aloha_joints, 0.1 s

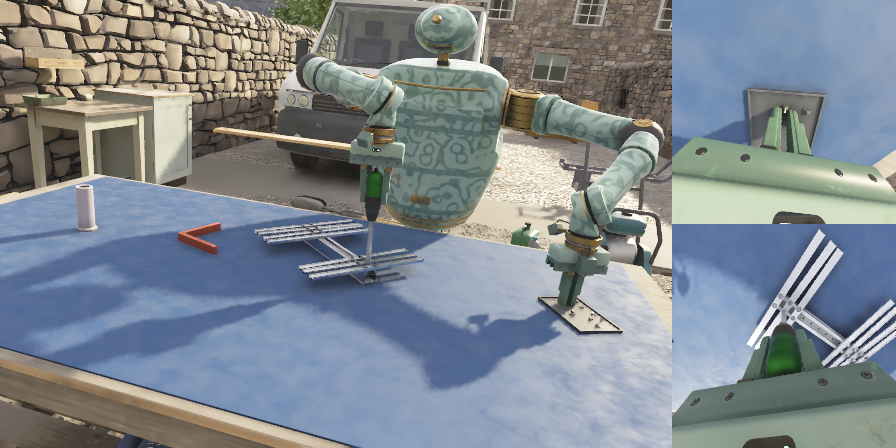R joints 112 10 -105 71 -104 94 21, 576 -33 186, 2 4 -100, 16 -99 -3, 34. L joints 95 62 -111 90 -114 76 -150, 498 401 16, -1 0 -100, -38 93 0, 9. Torso joints 259. Base. Camera 1591 231 457, -90 -31 -31, -35 93 9
[1.663, 1.077, -1.930, 1.572, -1.995, 1.332, -2.615, 0.08, 1.955, 0.179, -1.831, 1.241, -1.815, 1.648, 0.360, 0.31, 0.259, 0.000, 0.000, 0.000]

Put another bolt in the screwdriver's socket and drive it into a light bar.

[1.661, 1.079, -1.929, 1.575, -1.998, 1.326, -2.611, 0.09, 1.956, 0.180, -1.831, 1.246, -1.817, 1.647, 0.365, 0.22, 0.260, 0.000, 0.000, 0.000]
